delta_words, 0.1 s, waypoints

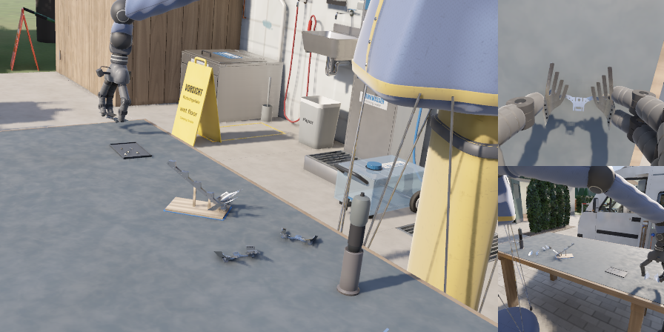R -436 592 2205, -7 99 -10, -66 3 75, 77, tips 0 -54 176, 15 44 178, -15 47 178. Base. Camera 657, 3 32 95, 100 -8 0

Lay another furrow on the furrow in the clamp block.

R right 3 up 70 near 5 tipaway 0 close 15t500522497i500483497m500482498
